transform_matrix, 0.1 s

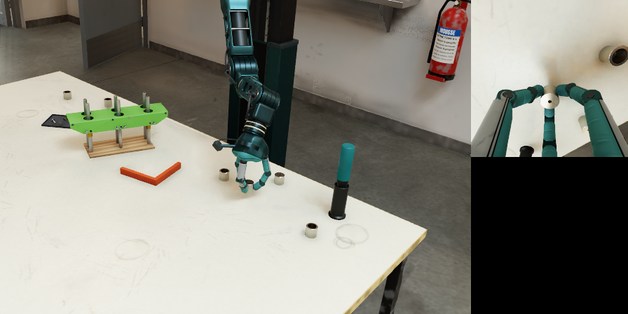R 423 390 804, 1 0 -100, -98 -22 -1, 25, tips 0 -20 152, 18 10 152, -19 11 152. Base. Camera 1461 1189 1572, -69 -56 -46, -65 76 5
matrix: 0.217 -0.976 0.008 0.423 -0.976 -0.217 0.003 0.390 -0.002 -0.009 -1.000 0.804; gripper: 0.025; thumb: 0.000 -0.020 0.152; index: 0.018 0.010 0.152; middle: -0.019 0.011 0.152
base: 0.000 0.000 0.000

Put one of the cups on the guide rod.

matrix: 0.113 -0.994 0.009 0.437 -0.994 -0.113 0.002 0.347 -0.001 -0.009 -1.000 0.823; gripper: 0.010; thumb: 0.000 -0.007 0.146; index: 0.002 0.002 0.144; middle: -0.002 0.001 0.143
